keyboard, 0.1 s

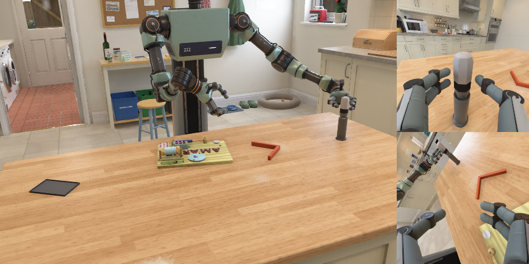R 101 406 1458, 77 57 29, -18 63 -75, 60, tips 0 -39 137, 12 38 139, -12 38 138. L 650 460 1558, -17 15 -97, -98 0 18, 45, tips 0 31 145, 12 -31 147, -12 -30 147. Base. Camera 617, -1 34 94, 100 4 0

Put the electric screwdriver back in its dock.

R> x1 L> d3 r2 w14
